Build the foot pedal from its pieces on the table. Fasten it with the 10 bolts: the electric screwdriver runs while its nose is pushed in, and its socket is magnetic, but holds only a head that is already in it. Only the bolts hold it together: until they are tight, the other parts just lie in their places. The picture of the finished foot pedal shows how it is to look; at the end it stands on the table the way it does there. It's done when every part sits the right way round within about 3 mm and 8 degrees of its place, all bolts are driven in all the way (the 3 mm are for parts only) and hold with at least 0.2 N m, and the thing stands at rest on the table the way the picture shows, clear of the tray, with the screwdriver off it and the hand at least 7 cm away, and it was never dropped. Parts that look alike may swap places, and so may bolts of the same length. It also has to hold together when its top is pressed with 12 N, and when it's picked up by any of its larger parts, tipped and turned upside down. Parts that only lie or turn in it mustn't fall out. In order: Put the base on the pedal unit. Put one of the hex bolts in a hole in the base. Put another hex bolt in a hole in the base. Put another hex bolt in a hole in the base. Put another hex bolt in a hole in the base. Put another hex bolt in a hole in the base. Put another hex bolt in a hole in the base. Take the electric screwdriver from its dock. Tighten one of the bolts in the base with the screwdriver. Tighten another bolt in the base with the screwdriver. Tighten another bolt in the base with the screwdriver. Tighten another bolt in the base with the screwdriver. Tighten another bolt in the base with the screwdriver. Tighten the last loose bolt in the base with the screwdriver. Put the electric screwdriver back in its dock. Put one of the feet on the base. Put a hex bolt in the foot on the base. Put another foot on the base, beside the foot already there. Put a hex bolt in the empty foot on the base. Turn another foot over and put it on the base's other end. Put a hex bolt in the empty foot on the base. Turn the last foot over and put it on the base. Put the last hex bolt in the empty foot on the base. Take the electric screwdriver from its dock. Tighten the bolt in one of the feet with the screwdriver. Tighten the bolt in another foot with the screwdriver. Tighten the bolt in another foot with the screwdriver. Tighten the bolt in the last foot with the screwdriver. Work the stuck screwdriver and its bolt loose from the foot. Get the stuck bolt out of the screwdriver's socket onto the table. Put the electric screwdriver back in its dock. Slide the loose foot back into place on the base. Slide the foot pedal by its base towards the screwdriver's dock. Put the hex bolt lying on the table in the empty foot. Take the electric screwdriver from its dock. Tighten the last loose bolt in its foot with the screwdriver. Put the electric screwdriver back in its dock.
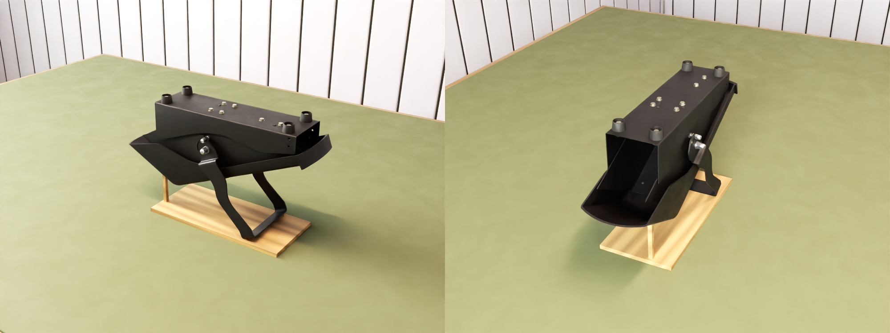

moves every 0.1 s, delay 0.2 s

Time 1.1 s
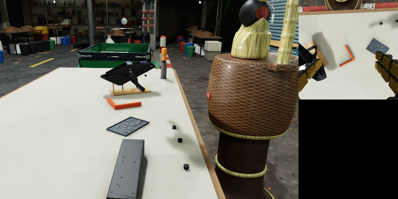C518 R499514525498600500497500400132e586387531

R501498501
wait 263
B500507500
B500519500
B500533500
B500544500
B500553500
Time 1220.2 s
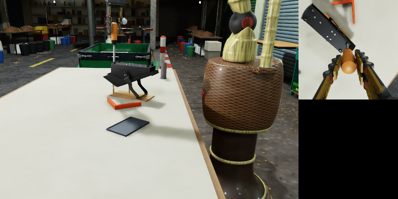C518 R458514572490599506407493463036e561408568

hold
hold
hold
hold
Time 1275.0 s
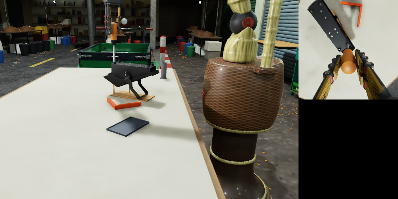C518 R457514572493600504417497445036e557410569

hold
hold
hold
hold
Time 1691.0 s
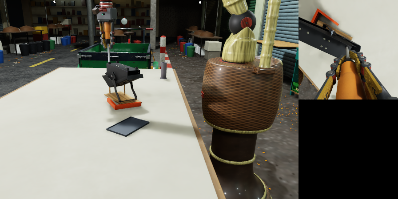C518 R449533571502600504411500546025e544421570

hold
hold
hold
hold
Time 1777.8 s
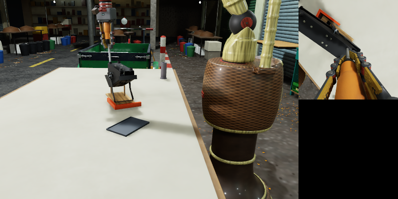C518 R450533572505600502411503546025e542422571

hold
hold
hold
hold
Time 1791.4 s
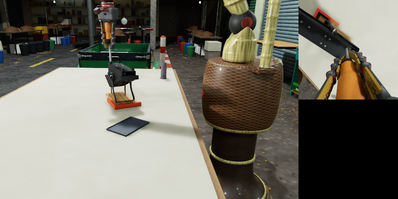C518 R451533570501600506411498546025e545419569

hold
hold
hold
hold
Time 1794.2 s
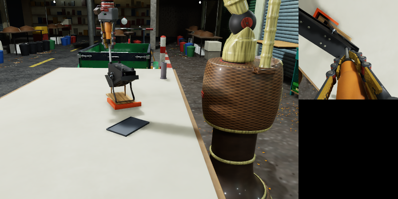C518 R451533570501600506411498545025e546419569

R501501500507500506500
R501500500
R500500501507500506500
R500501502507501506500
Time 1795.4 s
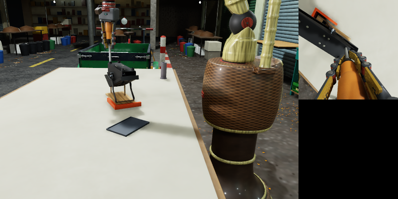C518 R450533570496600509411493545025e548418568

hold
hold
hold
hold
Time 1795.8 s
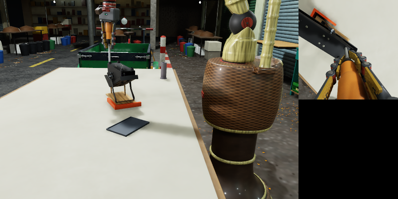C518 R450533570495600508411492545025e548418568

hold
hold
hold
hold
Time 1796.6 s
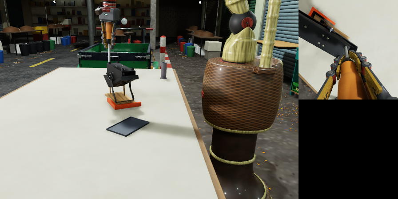C518 R450533570495599510411491545025e548418568

hold
hold
hold
hold
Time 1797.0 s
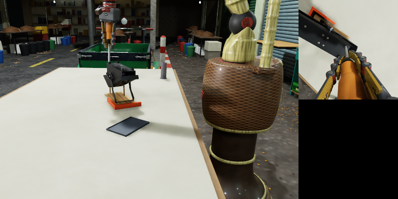C518 R450533570495599511411491545025e548418568

hold
hold
hold
hold
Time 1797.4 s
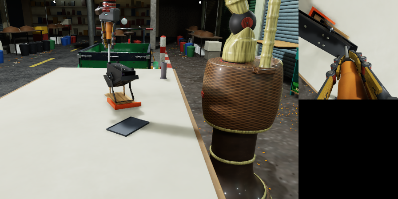C518 R450533570495599511411491545025e548418568

hold
hold
hold
hold
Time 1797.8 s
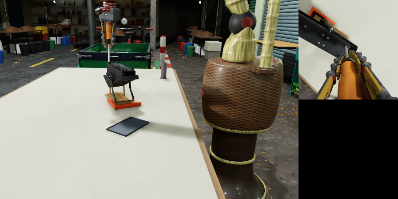C518 R450533570495599511411491545025e548418568

hold
hold
hold
hold
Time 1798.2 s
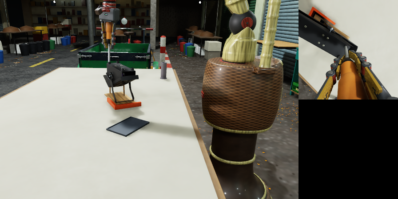C518 R450533570495599511411491545025e548418568

hold
hold
hold
hold
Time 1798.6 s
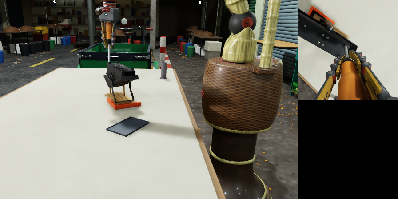C518 R450533570495599512411491545025e548418567

hold
hold
hold
hold
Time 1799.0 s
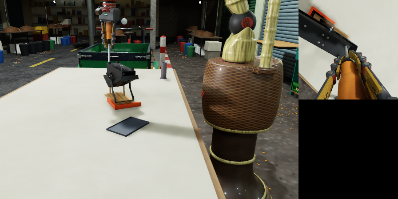C518 R450533570495599512411491545025e548418567

hold
hold
hold
hold
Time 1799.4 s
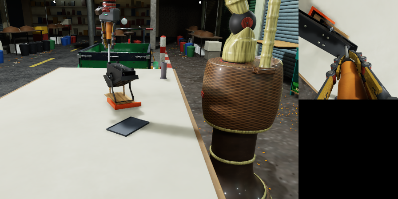C518 R450533570496599511411491545025e548418567

hold
hold
hold
hold
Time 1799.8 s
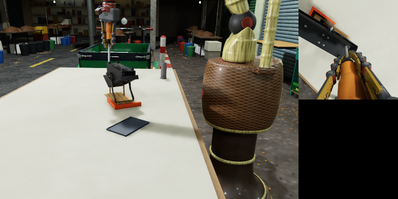C518 R450533570496599511411491545025e548418567

hold
hold
hold
hold
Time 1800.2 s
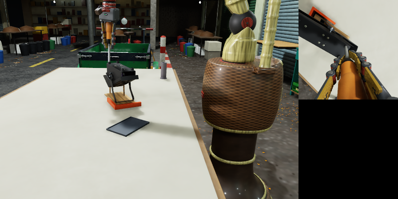C518 R450533570496599511411491545025e548418567

hold
hold
hold
hold
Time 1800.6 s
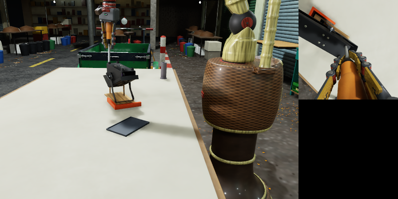C518 R450533570496599511411491545025e548418567

hold
hold
hold
hold
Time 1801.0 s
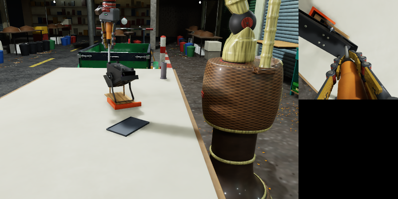C518 R450533570496599511411491545025e548418567

hold
hold
hold
hold
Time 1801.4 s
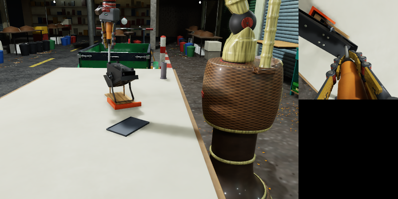C518 R450533570496599511411491545025e548418567

hold
R502500499503500501500
R501500501502500501500
R501500502501501501500
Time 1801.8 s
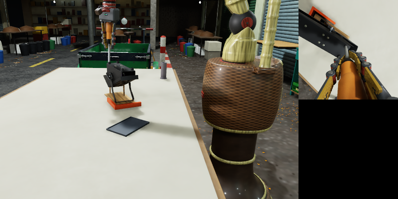C518 R450533570496599511411491545025e548418567

R500499502500501500500
R501499502500500500500
R500499502499500500500
hold
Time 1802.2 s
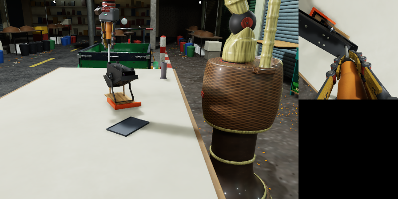C518 R450533571497600509411493546025e547418568

R501499501
hold
hold
hold
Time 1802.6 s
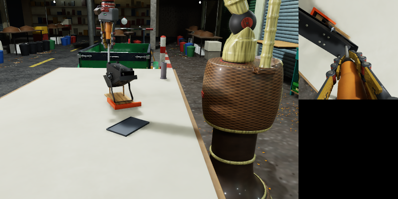C518 R450533571498600508411494546025e546419569

hold
hold
hold
R503499499500500500500
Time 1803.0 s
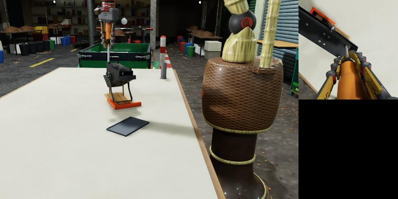C518 R450533572497600509411493546025e547419569

hold
hold
hold
hold
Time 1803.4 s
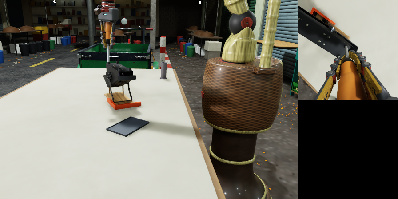C518 R449533572497600508411493546025e547419569

hold
hold
hold
hold
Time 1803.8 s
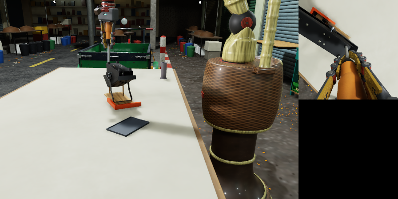C518 R450533572497600509411493546025e547419569

hold
hold
hold
hold
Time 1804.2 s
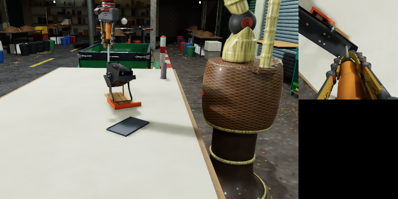C518 R450533572497600509411493546025e547419569

hold
hold
hold
hold
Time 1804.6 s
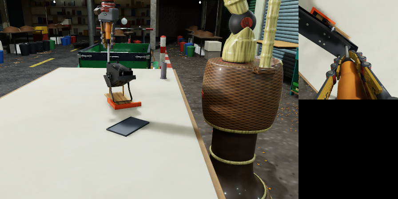C518 R449533572497600508411494546025e547419569

hold
hold
hold
hold
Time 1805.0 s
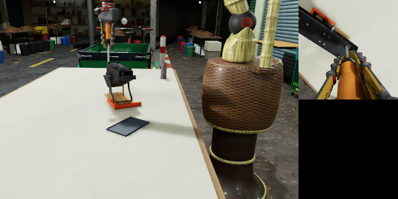C518 R450533572497600509412493546025e547419569

hold
hold
hold
hold
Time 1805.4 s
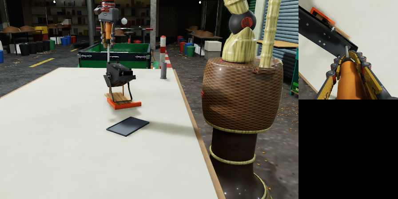C518 R450533572497600508411493546025e547419569

R503499499
R503499500500500499500
R502499501500500499500
R501499501498500500500
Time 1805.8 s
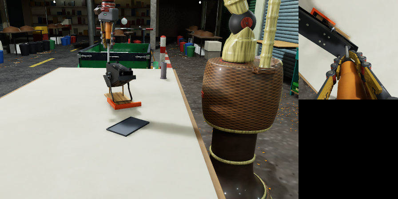C518 R449533572497600507411494546025e547419569

R501498502498500499500
R501498502
R501498501497499500500
hold
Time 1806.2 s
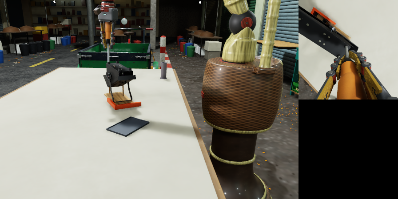C518 R449533572498600508412495546025e546419569

hold
R501498498498500500500
hold
R502497500
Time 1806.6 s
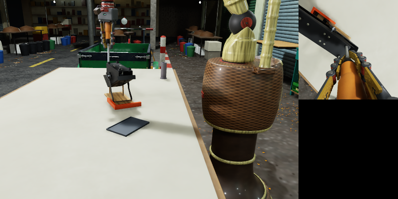C518 R449533573498600506411495546025e546419570

hold
hold
hold
hold
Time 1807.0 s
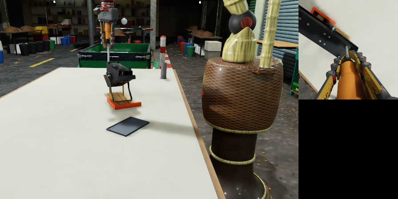C518 R449533573498600506411496546025e546419570

hold
hold
hold
hold
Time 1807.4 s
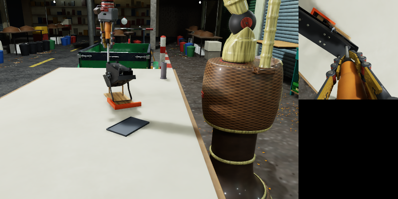C518 R449533573497600506411495546025e546419570

R503498500
hold
hold
hold
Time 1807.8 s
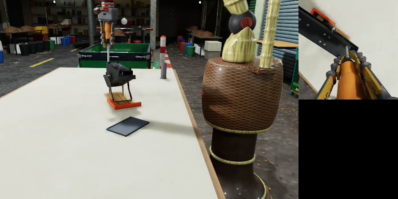C518 R449533573498600507411495546025e546419570

hold
hold
hold
hold
